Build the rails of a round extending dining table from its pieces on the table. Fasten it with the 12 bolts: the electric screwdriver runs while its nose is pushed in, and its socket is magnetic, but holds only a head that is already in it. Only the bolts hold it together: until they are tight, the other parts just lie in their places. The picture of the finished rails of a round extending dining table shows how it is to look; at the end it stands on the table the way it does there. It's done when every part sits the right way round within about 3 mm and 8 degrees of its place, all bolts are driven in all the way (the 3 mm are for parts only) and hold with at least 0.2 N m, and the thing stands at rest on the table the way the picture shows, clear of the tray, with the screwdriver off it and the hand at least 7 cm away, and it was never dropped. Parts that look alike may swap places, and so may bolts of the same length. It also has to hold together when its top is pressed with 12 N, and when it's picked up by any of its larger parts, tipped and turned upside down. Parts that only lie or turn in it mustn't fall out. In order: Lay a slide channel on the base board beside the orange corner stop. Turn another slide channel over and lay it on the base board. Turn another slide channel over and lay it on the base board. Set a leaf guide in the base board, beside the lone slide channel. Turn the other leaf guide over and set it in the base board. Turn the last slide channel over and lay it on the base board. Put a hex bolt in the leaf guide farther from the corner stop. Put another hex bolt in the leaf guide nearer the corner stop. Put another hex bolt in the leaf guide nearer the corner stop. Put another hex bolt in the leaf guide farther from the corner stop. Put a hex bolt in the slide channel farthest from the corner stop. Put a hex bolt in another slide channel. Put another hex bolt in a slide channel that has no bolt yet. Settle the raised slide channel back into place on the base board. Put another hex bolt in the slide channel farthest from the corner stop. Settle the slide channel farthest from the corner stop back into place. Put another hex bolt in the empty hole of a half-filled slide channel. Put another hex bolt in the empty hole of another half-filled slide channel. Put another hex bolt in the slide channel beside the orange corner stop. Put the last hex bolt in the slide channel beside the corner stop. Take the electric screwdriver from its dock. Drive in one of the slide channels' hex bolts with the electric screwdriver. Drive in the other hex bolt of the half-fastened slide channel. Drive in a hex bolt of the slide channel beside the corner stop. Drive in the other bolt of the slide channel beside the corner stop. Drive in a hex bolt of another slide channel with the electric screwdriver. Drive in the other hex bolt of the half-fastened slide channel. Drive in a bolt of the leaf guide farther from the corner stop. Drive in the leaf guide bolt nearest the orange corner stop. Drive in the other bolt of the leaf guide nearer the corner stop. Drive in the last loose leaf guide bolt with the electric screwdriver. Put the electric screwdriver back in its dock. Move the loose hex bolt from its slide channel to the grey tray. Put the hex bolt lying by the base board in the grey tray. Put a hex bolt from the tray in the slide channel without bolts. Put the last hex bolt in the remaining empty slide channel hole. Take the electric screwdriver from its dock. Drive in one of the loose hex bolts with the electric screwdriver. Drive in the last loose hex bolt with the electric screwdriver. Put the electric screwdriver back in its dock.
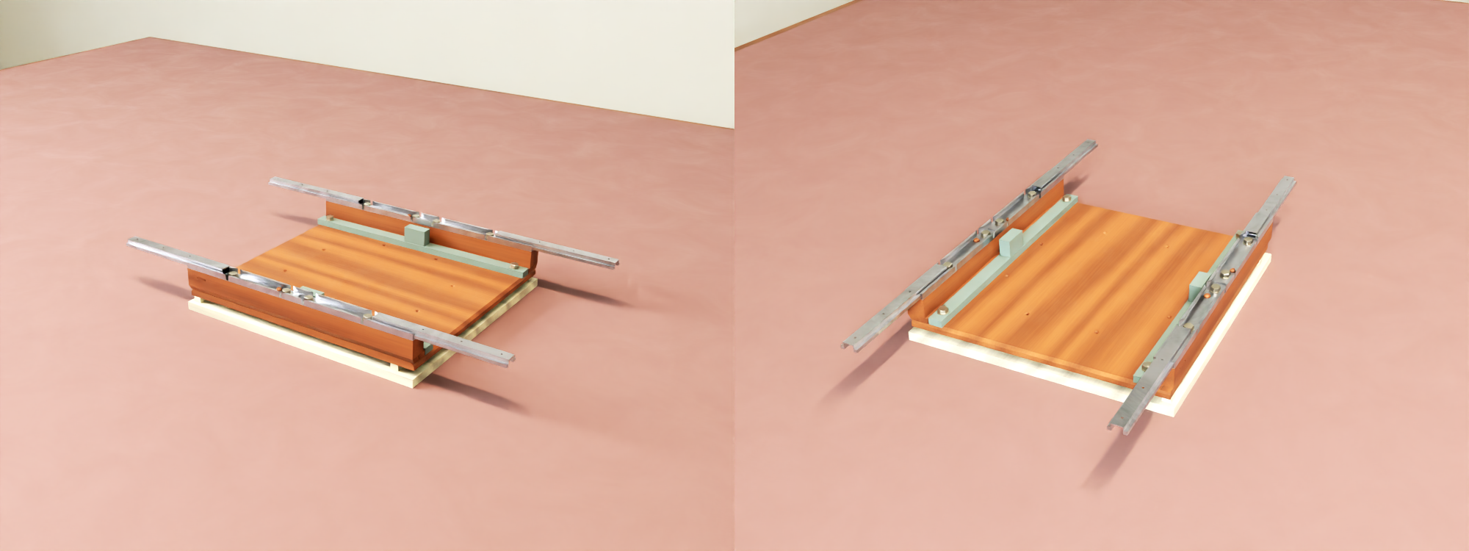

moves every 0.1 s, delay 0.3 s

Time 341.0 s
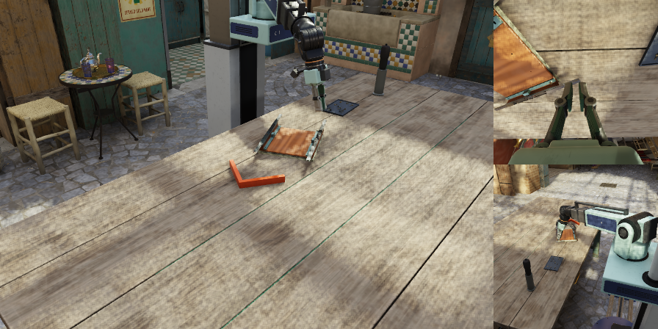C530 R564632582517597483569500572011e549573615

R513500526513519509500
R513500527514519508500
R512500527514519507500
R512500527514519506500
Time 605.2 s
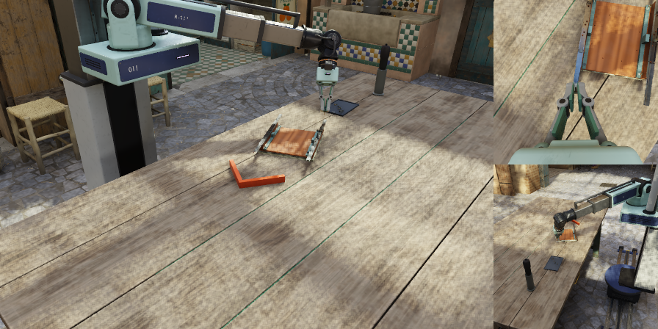C530 R567632576493587450401500514005e547578604

R483501446521507495500
R484501450519507495500
R485501455517506495500
R489505464513505496500
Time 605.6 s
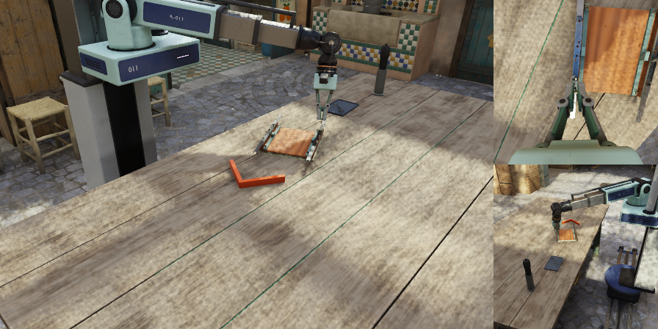C530 R561632558493596475403500523005e541573576

R492510474510504497500
R496514486
R498514494
hold
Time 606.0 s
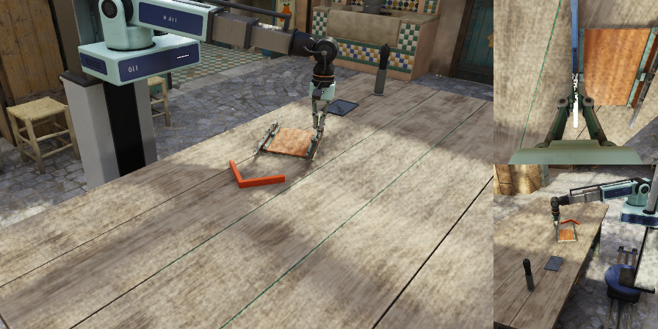C530 R556633542498600495405500530005e534572553

R500505500
hold
hold
hold
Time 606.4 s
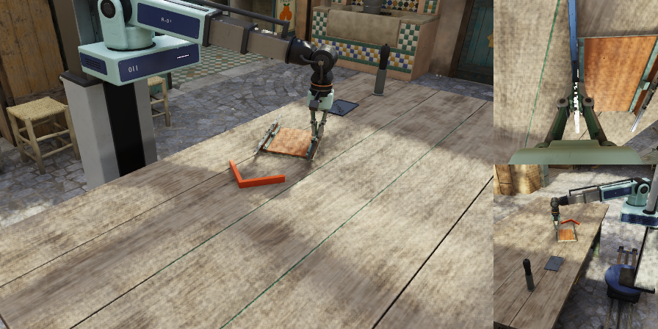C530 R555637539499600500405499532005e533576548

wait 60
R500501500
R500502500
R501503500
hold
hold
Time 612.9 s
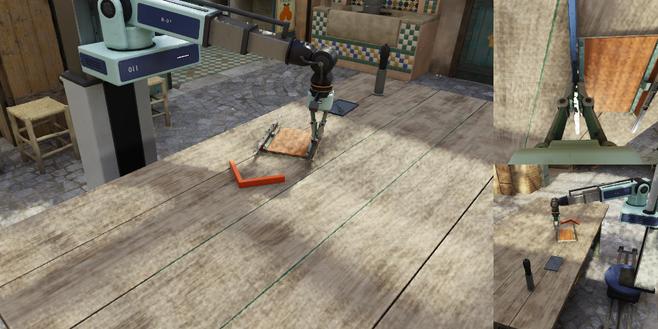C530 R555637539499600500405499532005e533576548

R500501500
hold
hold
hold
hold
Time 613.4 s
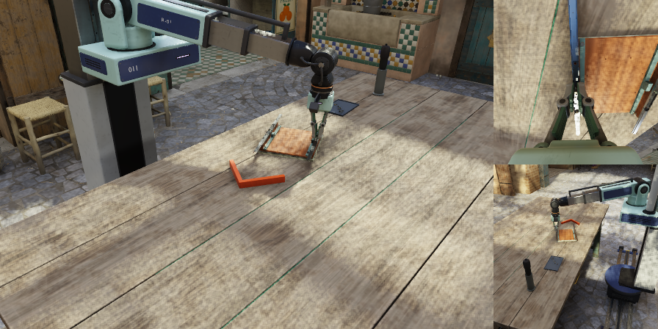C530 R555638539499600500405499532005e533577548

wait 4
R500501500
R500502500
R500503500
R500504500
R500505500
hold
hold
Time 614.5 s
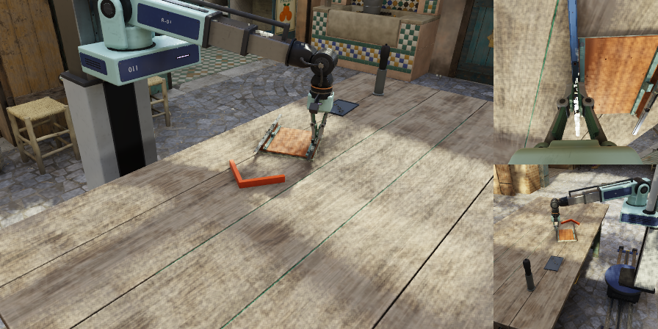C530 R555639539499600500405499532005e533577548

R500501500
hold
hold
hold
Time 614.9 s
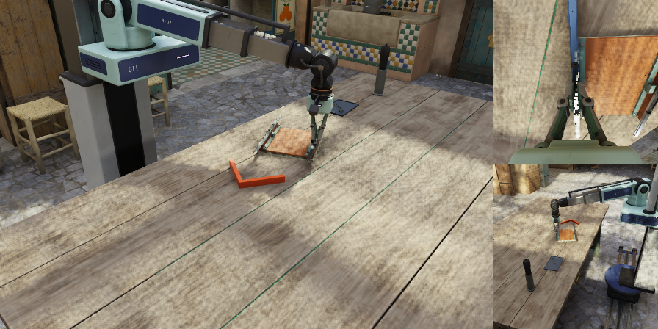C530 R555640539499600500405499532005e533578548

hold
hold
hold
hold
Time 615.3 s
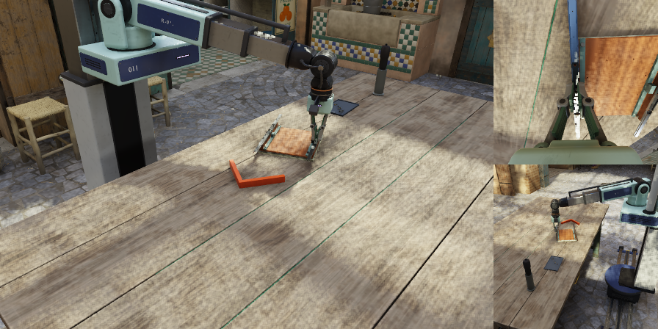C530 R555640539499600500405499532005e533578548

hold
R500500501
hold
hold
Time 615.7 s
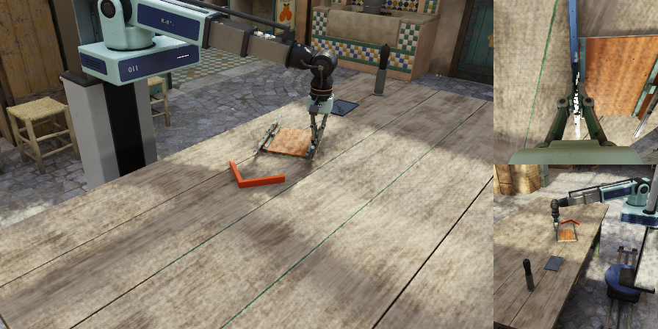C530 R555640539499600500405499532005e533578548

hold
hold
hold
hold
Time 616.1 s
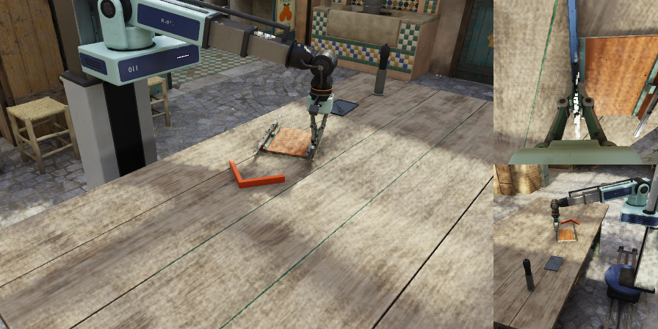C530 R555640539499600500405499532005e533578548

hold
hold
hold
hold
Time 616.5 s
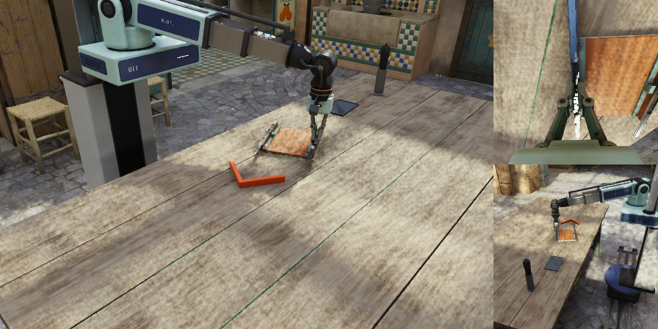C530 R555640539499600500405499532005e533578548

R500500500501502500500
R500500500501504500500
R500501500500505500500
R500502501
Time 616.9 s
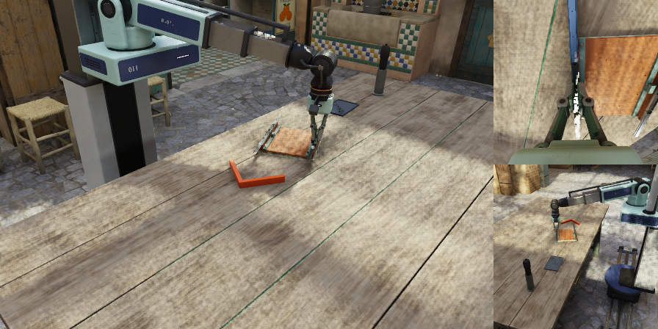C530 R555640539499600500405499532005e533578548

hold
hold
hold
hold
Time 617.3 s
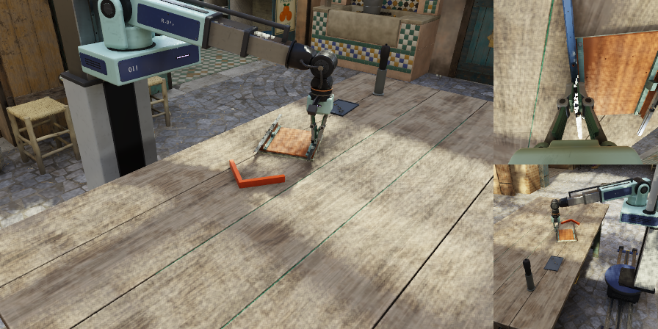C530 R555641539499600500407499536005e533579548

hold
hold
hold
hold
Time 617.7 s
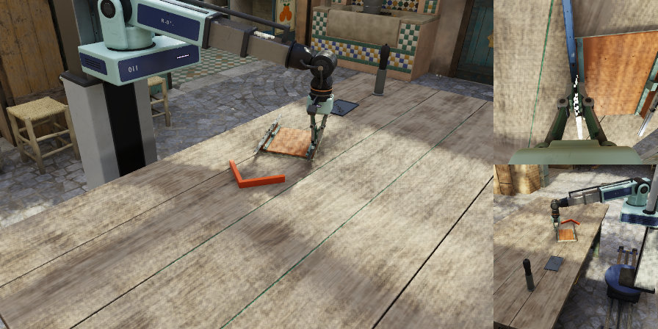C530 R555641539499600500407499536005e533579548

hold
hold
hold
R501501500
hold
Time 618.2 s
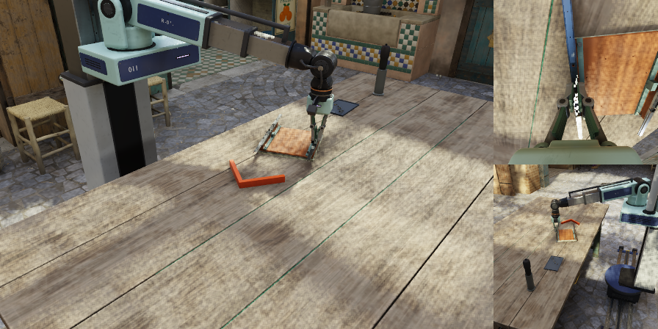C530 R555641539499600500407499536005e533579548

R501502500
hold
hold
hold
